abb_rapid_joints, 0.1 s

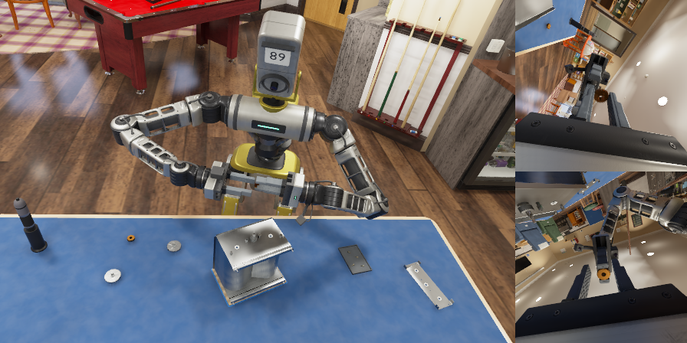R joints 74 58 -81 120 -9 29 -81, 377 -14 1075, 1 100 0, -99 0 16, 39. L joints 39 40 -31 119 -61 49 -119, 380 15 1095, 0 -100 0, 26 0 96, 25. Torso joints 368. Base. Camera 1137 60 1759, -77 -6 -63, -16 98 11
T_ROB_R: MoveAbsJ [74.2,58.1,-81.1,119.6,-9.3,29.0,-81.1], vmax, fine, tool0;
T_ROB_R: g_MoveTo 38.8;
T_ROB_L: MoveAbsJ [38.6,39.6,-30.8,119.2,-61.3,48.9,-119.2], vmax, fine, tool0;
T_ROB_L: g_MoveTo 24.7;
Set_torso [367.7];
Set_base [0.0,0.0,0.0];

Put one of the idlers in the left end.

T_ROB_R: MoveAbsJ [79.0,57.3,-83.6,119.7,-7.1,27.6,-80.3], vmax, fine, tool0;
T_ROB_L: MoveAbsJ [38.9,39.6,-30.8,119.3,-61.3,48.8,-118.8], vmax, fine, tool0;
T_ROB_L: g_MoveTo 0.2;
Set_torso [365.5];
